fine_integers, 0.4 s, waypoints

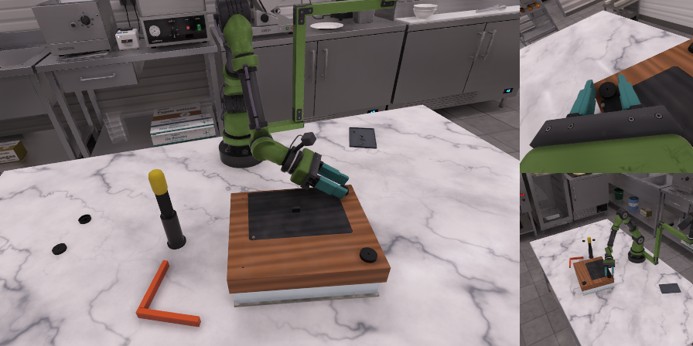R 401 181 116, 45 79 -42, 87 -50 0, 42. Camera 941 -127 592, -80 16 -58, 23 97 -5
40091,18050,11650,-19641,-11360,-12508,4210

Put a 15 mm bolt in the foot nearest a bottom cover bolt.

39677,19802,14541,-20050,-11499,-12122,3270
